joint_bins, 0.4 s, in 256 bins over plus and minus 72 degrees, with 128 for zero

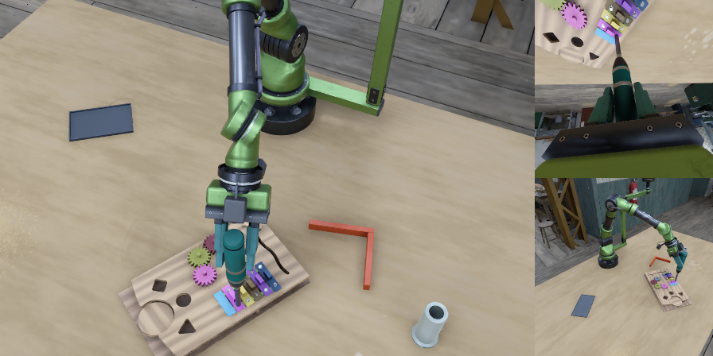R joints 10 23 32 98 -33 34 8, 521 149 194, 54 17 -83, -30 95 0, 37. Camera 936 397 993, -57 -26 -78, -42 91 0

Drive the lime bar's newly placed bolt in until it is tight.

129 127 128 129 129 128 128 1
